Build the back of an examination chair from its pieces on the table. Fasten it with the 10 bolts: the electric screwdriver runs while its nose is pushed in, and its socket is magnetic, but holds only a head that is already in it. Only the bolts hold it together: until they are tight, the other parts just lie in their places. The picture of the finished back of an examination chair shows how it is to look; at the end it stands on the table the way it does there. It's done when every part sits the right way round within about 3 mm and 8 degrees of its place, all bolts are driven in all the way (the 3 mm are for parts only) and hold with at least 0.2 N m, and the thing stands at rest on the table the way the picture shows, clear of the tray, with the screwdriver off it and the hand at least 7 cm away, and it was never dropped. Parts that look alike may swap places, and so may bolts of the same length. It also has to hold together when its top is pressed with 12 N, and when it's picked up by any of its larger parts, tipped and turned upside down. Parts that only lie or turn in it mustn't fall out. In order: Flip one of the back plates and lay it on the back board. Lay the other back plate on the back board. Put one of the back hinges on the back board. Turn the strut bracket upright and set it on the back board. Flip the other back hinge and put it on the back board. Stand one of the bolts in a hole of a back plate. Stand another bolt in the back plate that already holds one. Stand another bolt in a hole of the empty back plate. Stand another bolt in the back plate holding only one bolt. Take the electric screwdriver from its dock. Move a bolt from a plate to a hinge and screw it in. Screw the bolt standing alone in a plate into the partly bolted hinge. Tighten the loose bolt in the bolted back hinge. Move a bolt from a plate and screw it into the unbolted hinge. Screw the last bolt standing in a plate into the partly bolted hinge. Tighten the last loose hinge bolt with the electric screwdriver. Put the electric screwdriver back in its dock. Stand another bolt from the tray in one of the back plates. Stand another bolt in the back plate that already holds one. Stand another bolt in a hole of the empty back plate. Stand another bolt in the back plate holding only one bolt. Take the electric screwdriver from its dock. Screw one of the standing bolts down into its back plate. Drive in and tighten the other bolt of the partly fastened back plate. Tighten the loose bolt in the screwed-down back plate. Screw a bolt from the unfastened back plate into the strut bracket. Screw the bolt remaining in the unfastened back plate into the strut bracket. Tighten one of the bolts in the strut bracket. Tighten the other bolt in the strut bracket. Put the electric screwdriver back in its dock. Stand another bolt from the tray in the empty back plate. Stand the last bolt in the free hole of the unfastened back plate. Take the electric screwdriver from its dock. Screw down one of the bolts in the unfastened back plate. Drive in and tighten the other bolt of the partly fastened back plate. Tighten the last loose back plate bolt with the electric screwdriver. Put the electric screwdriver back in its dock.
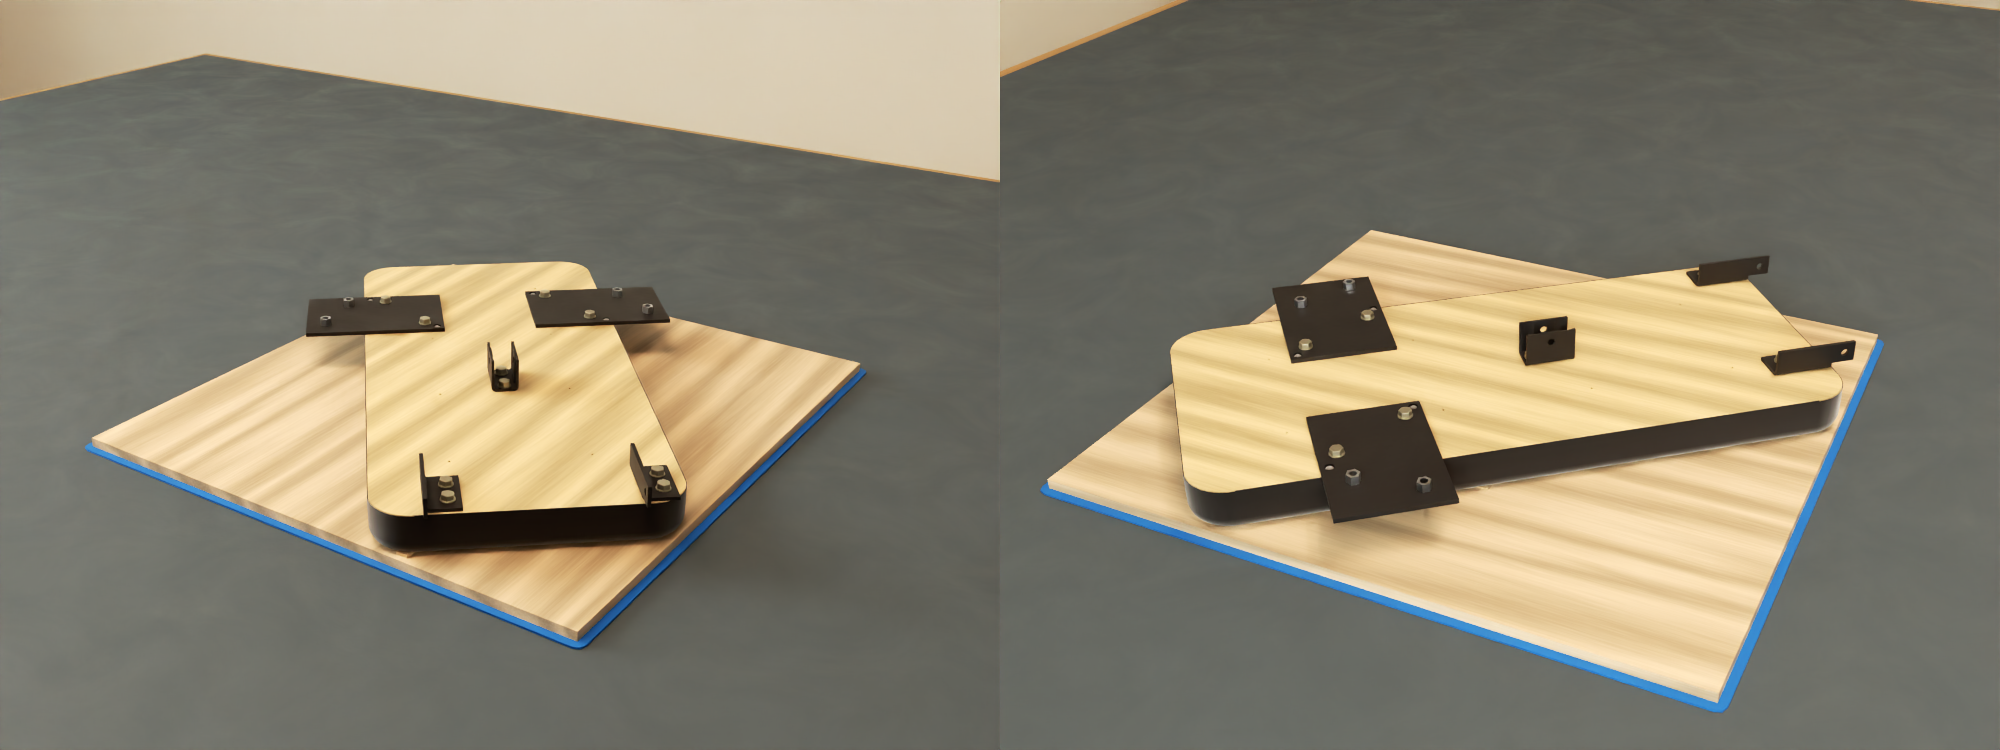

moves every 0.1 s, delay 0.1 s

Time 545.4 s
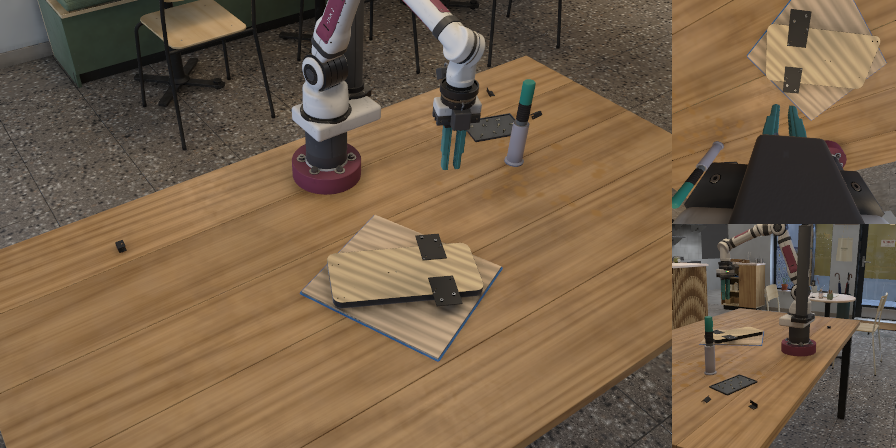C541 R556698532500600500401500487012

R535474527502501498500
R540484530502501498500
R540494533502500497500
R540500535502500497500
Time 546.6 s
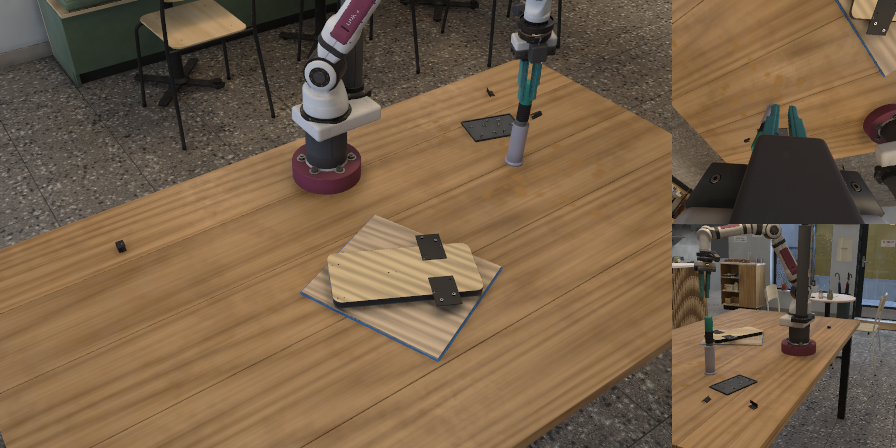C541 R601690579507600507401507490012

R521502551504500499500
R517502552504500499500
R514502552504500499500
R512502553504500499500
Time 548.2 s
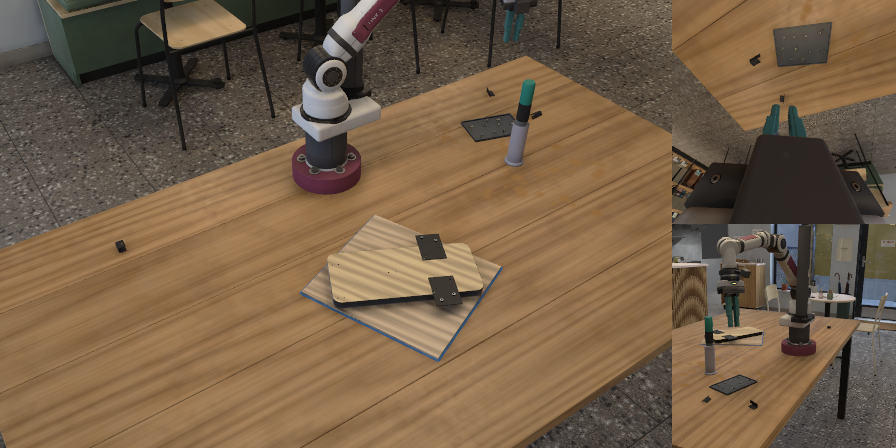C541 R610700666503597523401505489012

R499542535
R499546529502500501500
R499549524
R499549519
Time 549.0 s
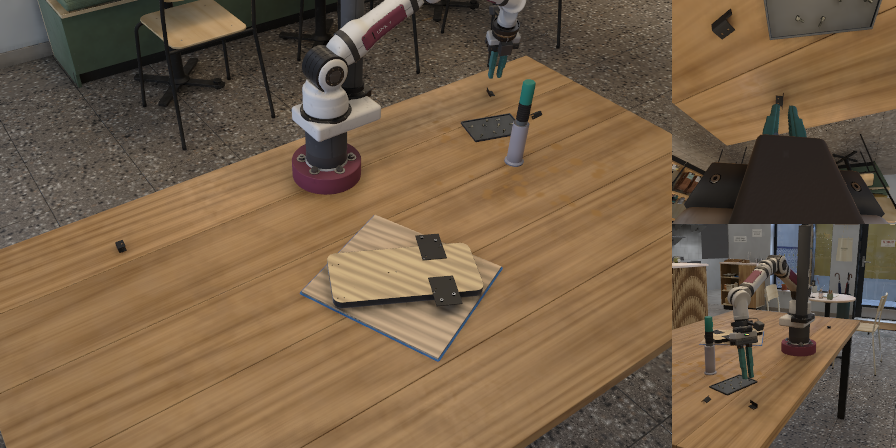C541 R609739688500597526401503489012

R501518504
R500510503
hold
hold
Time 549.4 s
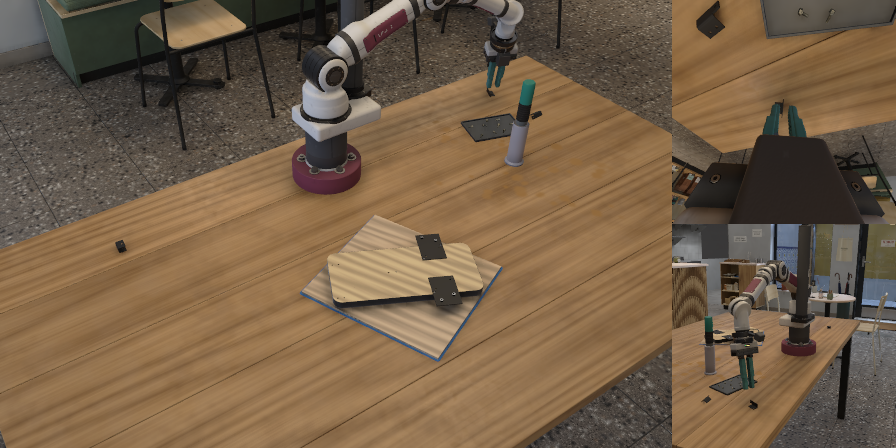C541 R609746689500597526401503489012

hold
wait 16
R500501501
R500502503
R500504506
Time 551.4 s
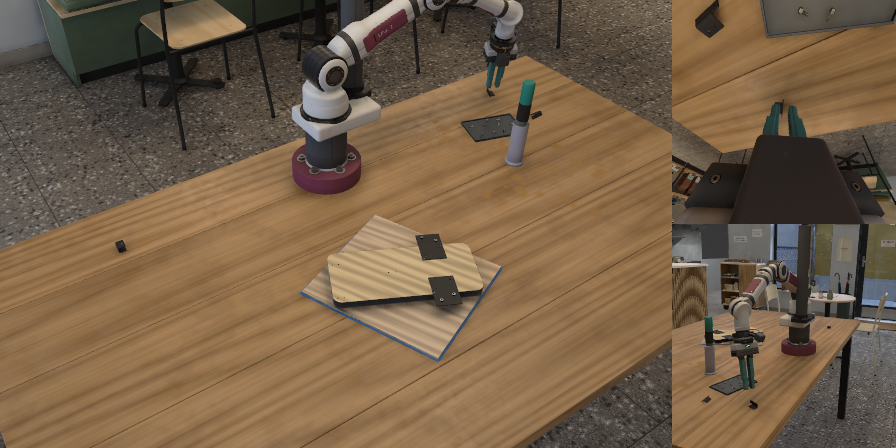C541 R609746689500596526401503489012

R500507510501499500500
R499510513
R499512514500499500500
R500513513
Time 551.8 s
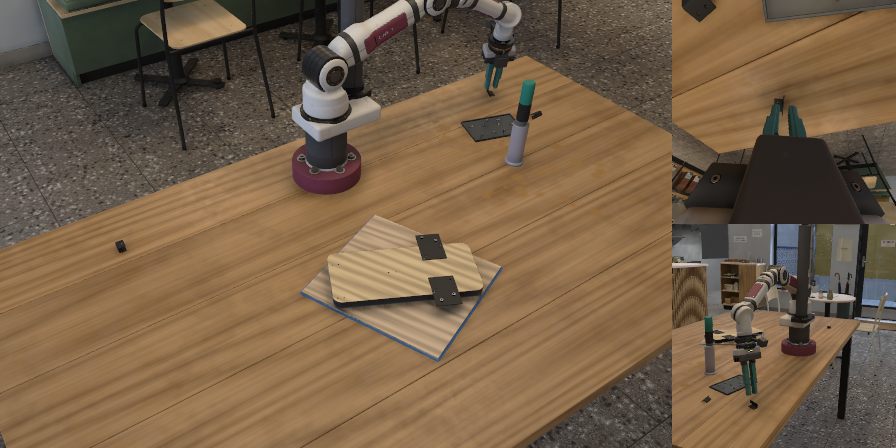C541 R608750694500596527401503488012

R501513510
R501511507
R501507504
R500505501
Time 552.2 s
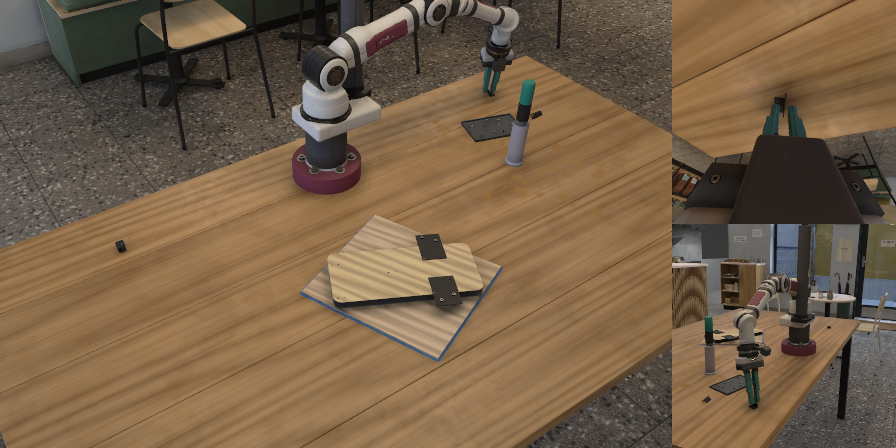C541 R608755698500596526401503488012

hold
hold
hold
R501500500500499500488
hold
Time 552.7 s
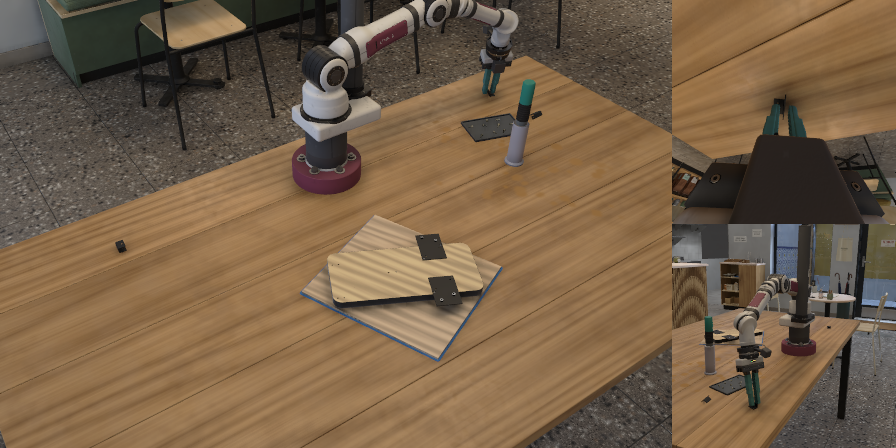C541 R608756698500596527401503488012

R500500500
hold
hold
hold
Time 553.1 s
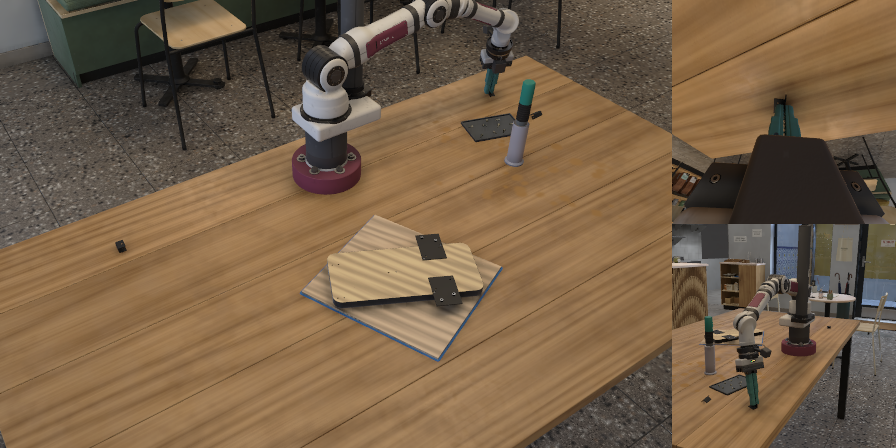C541 R609756698500596527401503487001

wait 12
R500498500
R501495499
R502489499
R502483499500501500500
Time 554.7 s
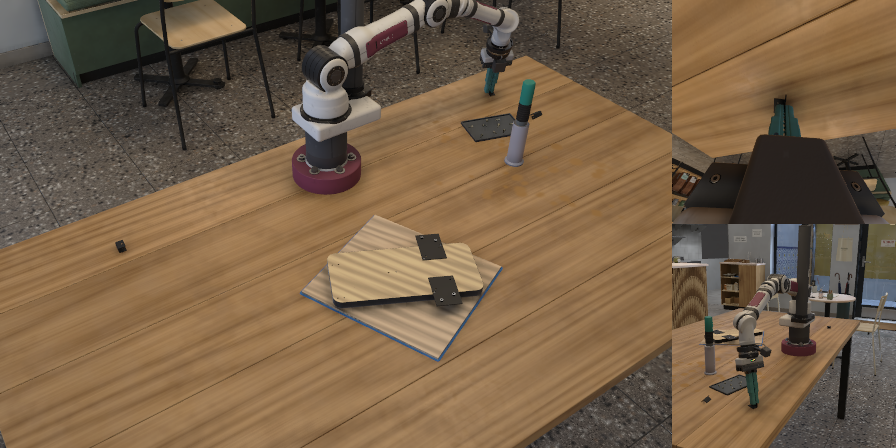C541 R609755698500596527401503487001

R504475496
R506467491500501500500
R510461484500502500500
R514458476500503500500
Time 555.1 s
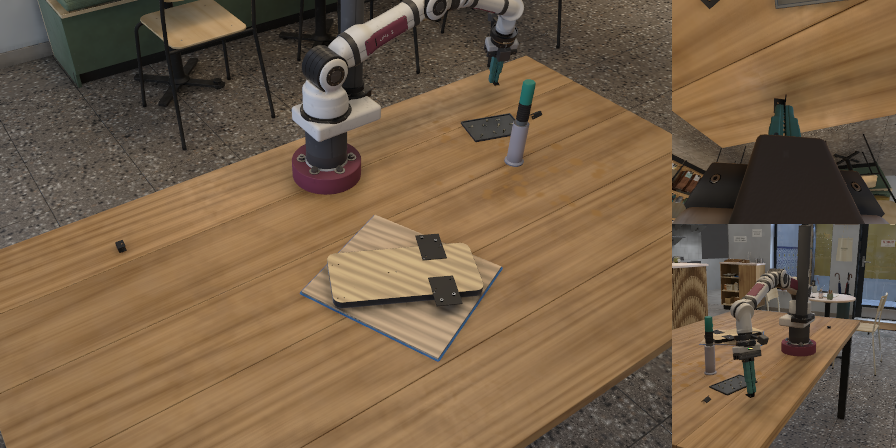C541 R611744696500596527401504488001

R516461469500505501500
R517467465499506501500
R518472461499506500500
R519477455499506500500
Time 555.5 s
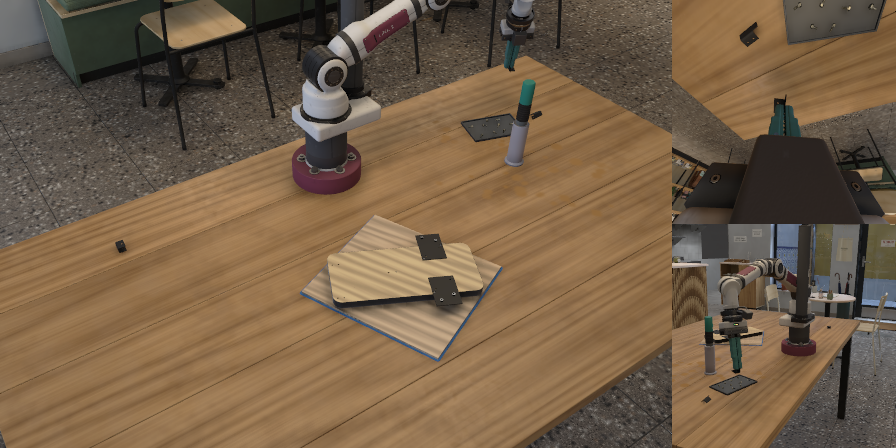C541 R618727683502596527400503495001

R517482452500506501500
R514488452500507500500
R513492451499507500500
R513493449499507500500
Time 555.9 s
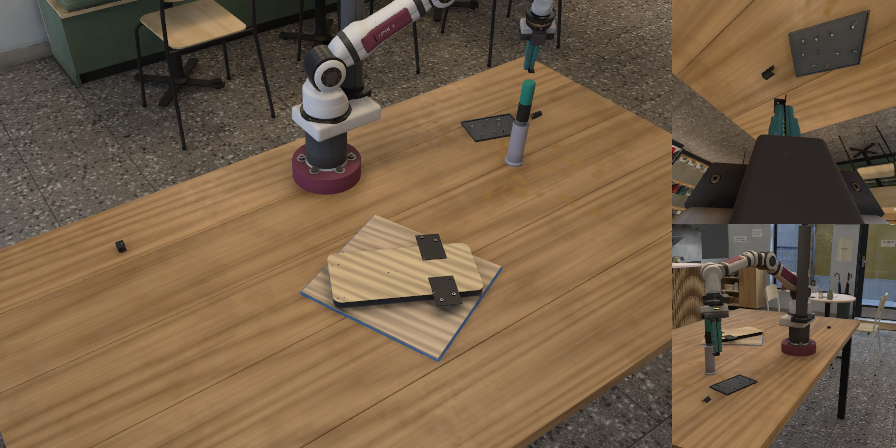C541 R625719663505596527400504505001

R511494448499507500500
R509497446499507500500
R506498445499508501500
R502497446499508501500
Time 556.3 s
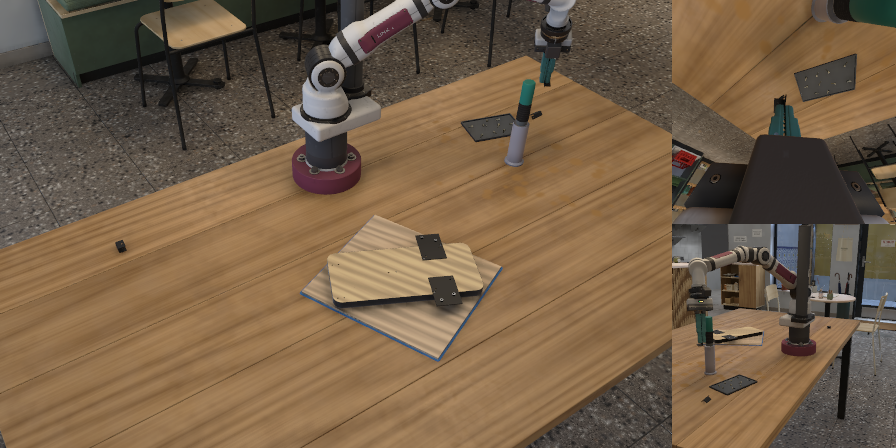C541 R630716641508596526401504516001

R499498447499507500500
R498500447499507500500
R497501447499508500500
R494500448499508500500
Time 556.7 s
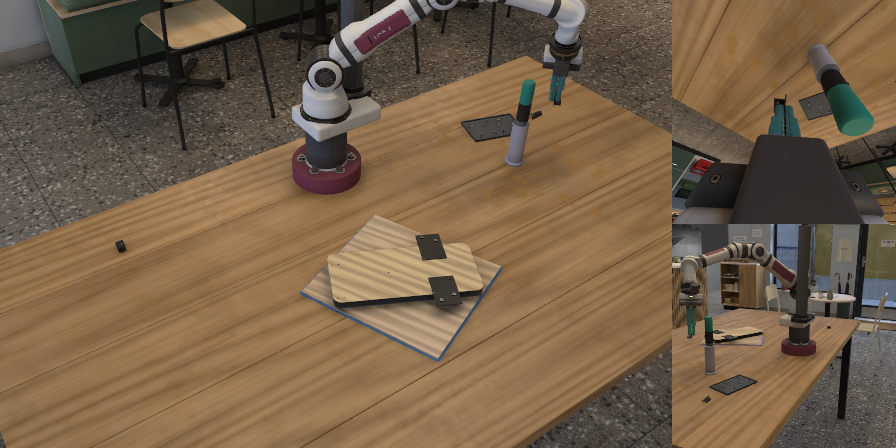C541 R630716617510596525404503527001

R491498448499508501500
R489496447499508501500
R486496448499508500500
R484497450499508500500
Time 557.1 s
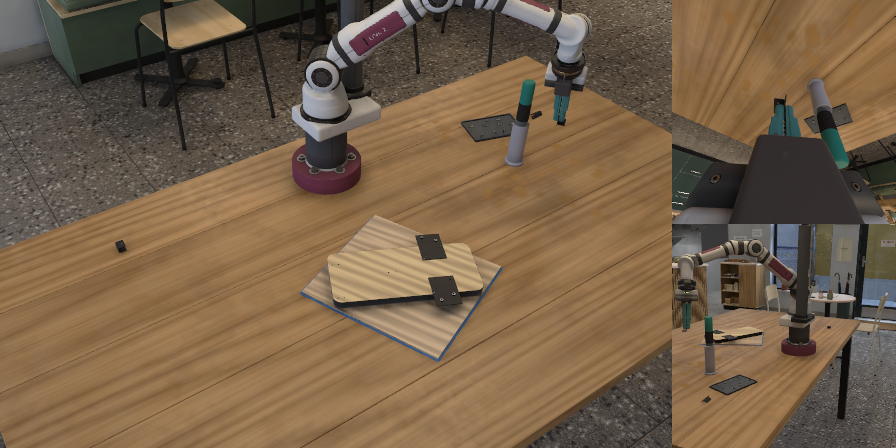C541 R627715594513596524408503538001

R482498451499508501500
R480498451499508501500
R477499452499508501500
R476500453499508500500
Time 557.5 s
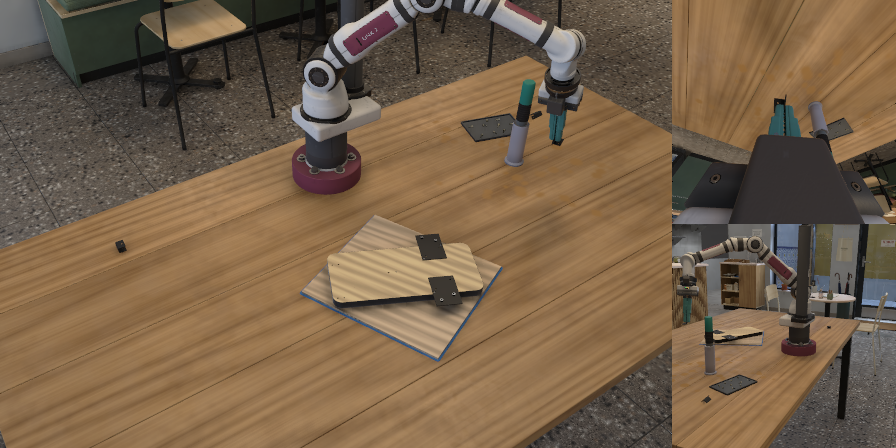C541 R620713575516596522412503548001

R474501455500508500500
R470500457500509501500
R465500458499509501500
R462500459499508501500
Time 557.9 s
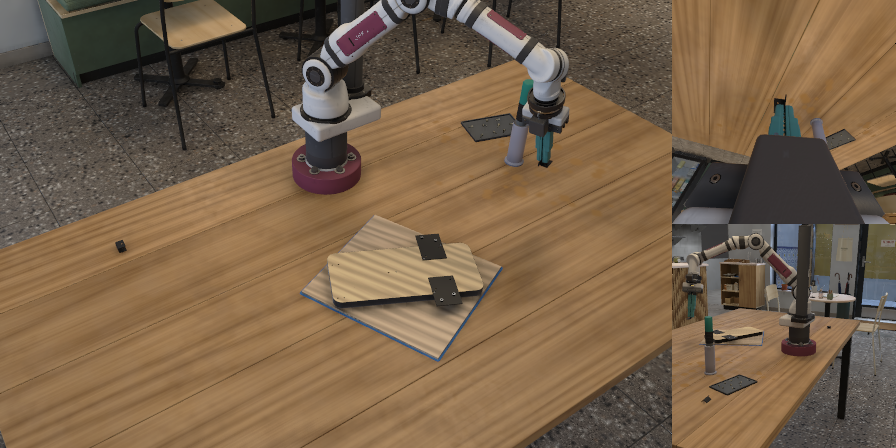C541 R609713555519596521419503559001

R461501461499509501500
R461501464499509501500
R460500466499509501500
R459500468500509501500
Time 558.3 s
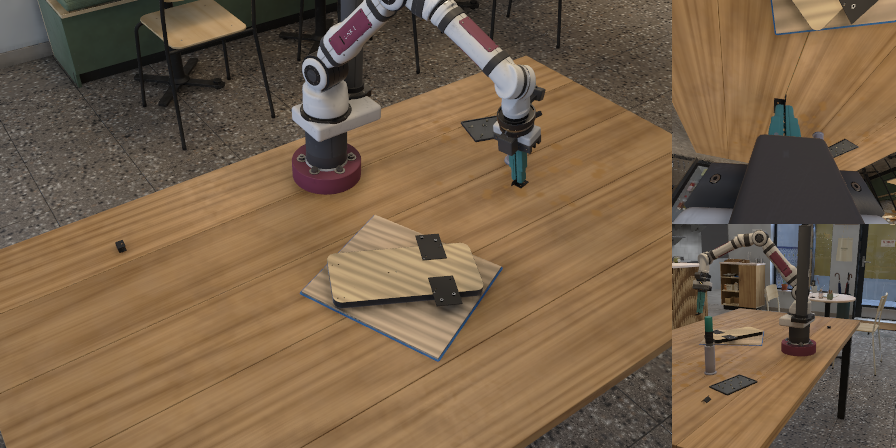C541 R591713536522596517429504570001

R457499470500509501500
R453499472500509501500
R451498475499510501500
R450498478499510502500
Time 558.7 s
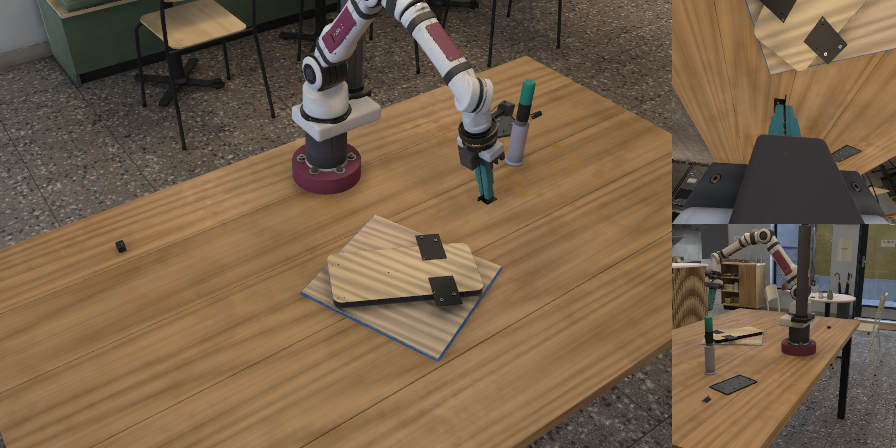C541 R574712524524596515438504578001

R450498482500510502500
R451498485500510501500
R450499488500510501500
R448501491500510501500
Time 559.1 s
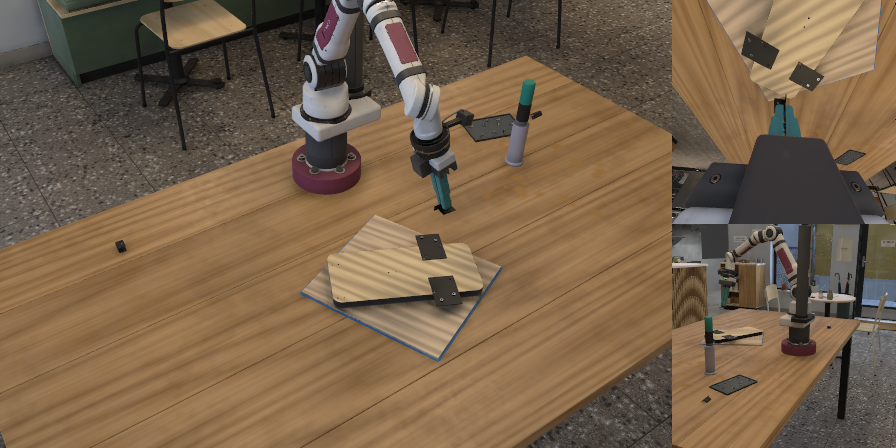C541 R550711515526596510452504588001

R447503494500510501500
R446505497500510501500
R448511499500510501500
R452518501500510501500
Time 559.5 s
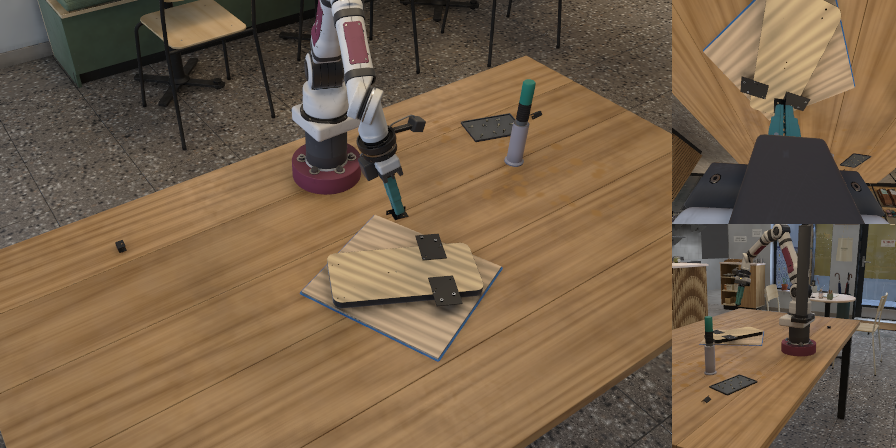C541 R530712512528596506464504593001

R457526504500510501500
R463535505500509501500
R469542506500507502500
R476545507500505502500
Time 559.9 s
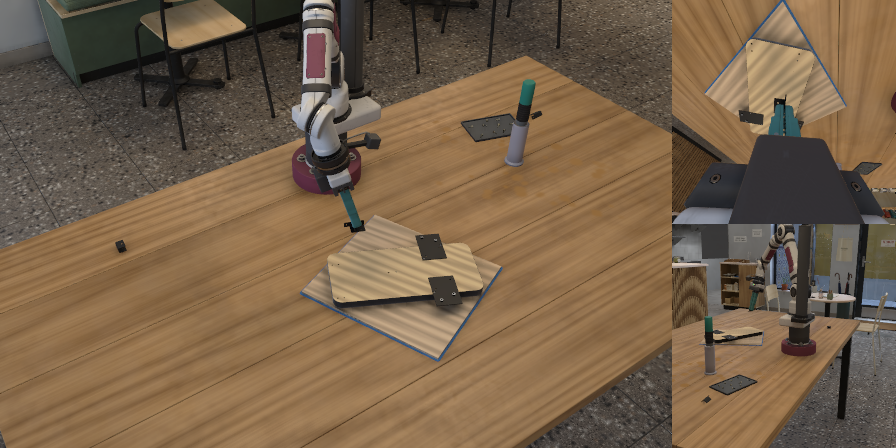C541 R509723513529596502480504598001

R483543507500504502500
R489536506
R493527505500502502500
R496518504
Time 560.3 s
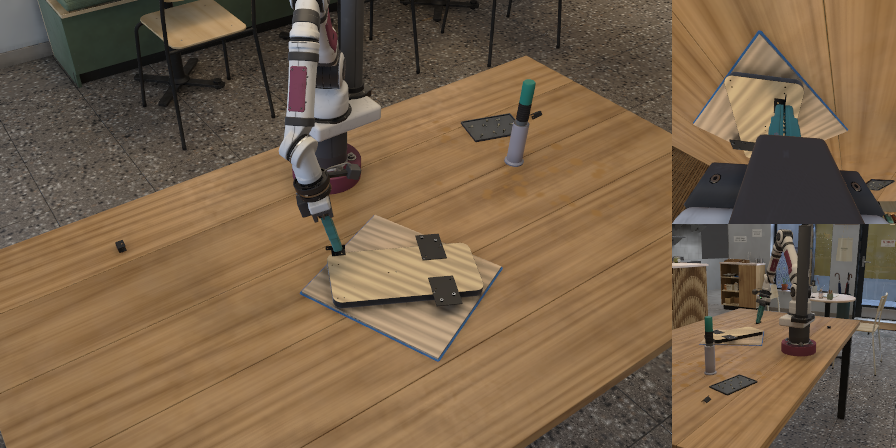C541 R501741516528596500486504599001

R498510503
R500504501
R500501500
hold
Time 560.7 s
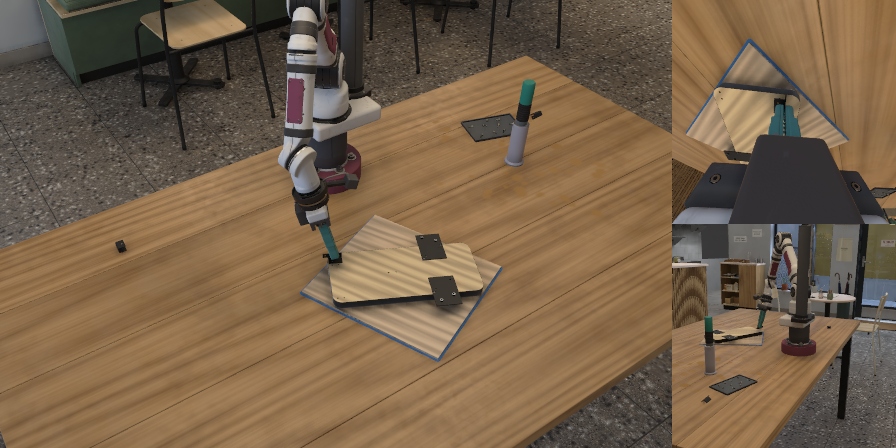C541 R500746517527596500487503599001

hold
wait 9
R501502500
R500503500
R500503500
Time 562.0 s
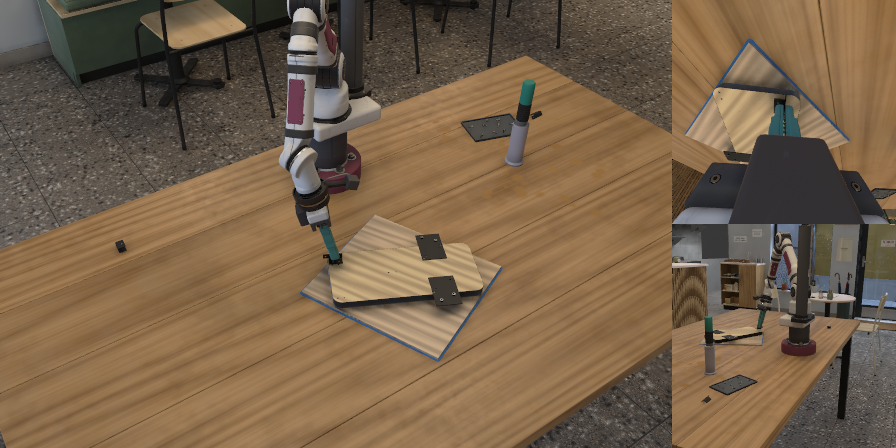C541 R500747517527596500487503599001

R499503500
R499503501
R500503501
R501503500
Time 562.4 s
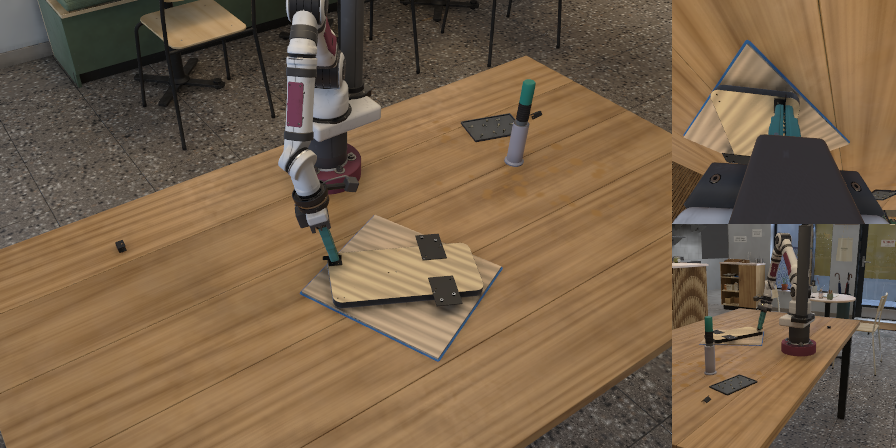C541 R500748518527596500487503599001

R501503500
hold
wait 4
R500501500500500500514
R500501500500500500510
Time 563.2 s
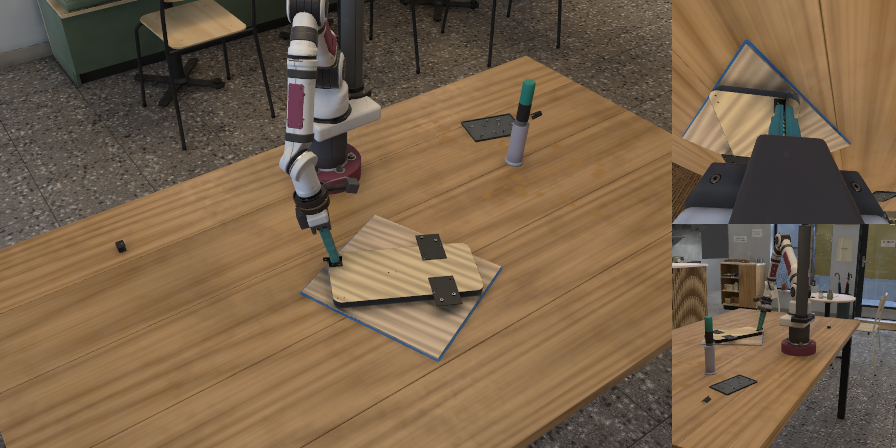C541 R500749518527596500487504599001

hold
hold
R499499500
R498496500
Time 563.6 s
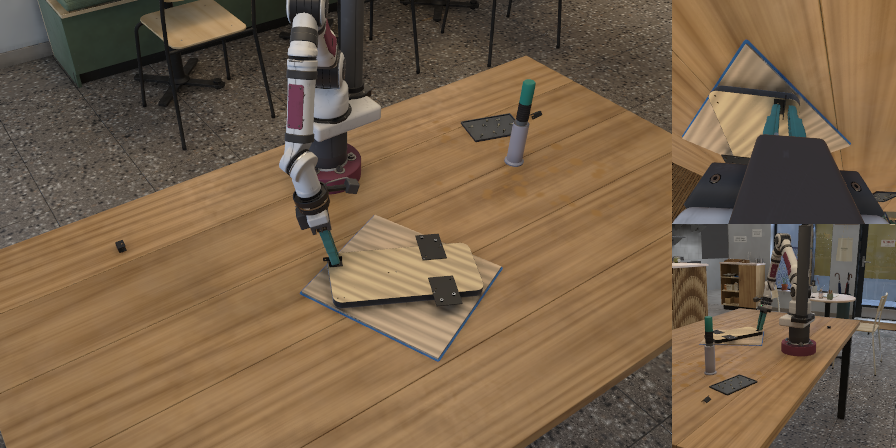C541 R500749518527596500487504599011

R497492500
R493486500
R488483500
R486486500
